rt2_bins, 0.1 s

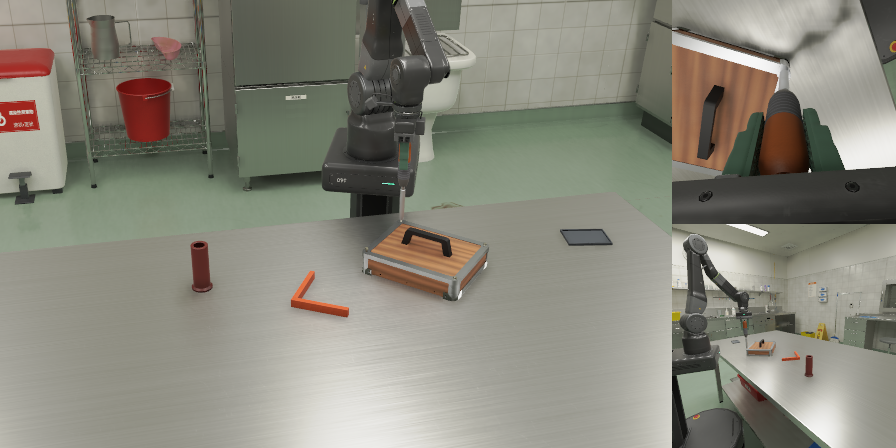R 361 108 220, 1 1 -100, -100 2 -1, 30. Base. Camera 2184 189 1005, -88 -12 -47, -14 99 1

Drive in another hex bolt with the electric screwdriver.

0 128 128 128 128 128 128 255 128 128 128
